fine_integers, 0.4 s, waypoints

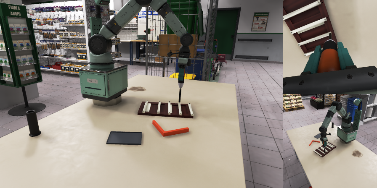R 468 116 189, -6 -1 -100, -12 99 0, 36. Camera 700 -980 450, -39 86 -32, 91 41 0
46834,11552,18856,1850,-30739,32,3606

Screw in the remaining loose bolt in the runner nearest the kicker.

46827,11560,18472,1847,-30719,41,145
